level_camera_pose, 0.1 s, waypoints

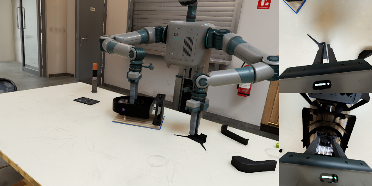R -4 367 1215, 0 100 3, -22 3 -97, 57. L 306 450 1023, 1 100 -1, 75 0 66, 17. Base. Camera 475, 2 26 97, 100 -8 0
R499592554500600503478503403057 L577613506501600499575500566017 B500500500

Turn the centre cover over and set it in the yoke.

R499592554501600502478502402057 L577613506500600500575500566000
